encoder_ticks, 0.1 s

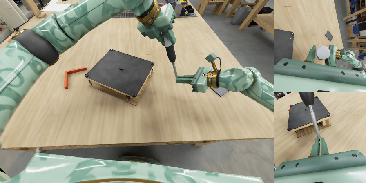R joints 48 60 -50 116 -109 46 -34, 513 -163 886, 41 71 -57, 87 -50 1, 6. L joints 93 15 -66 88 105 -83 72, 563 -77 1042, 22 -62 -75, -43 -75 49, 28. Torso joints 255. Base. Camera 172 6 1276, 54 5 -84, 9 -100 0
2598,2735,1476,3373,803,2570,1665,6,3104,2217,1297,3055,3240,1103,2868,28,255,0,0,2048

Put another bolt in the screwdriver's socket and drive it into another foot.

2591,2750,1483,3379,820,2565,1655,8,3104,2219,1298,3056,3242,1103,2869,0,255,0,0,2048
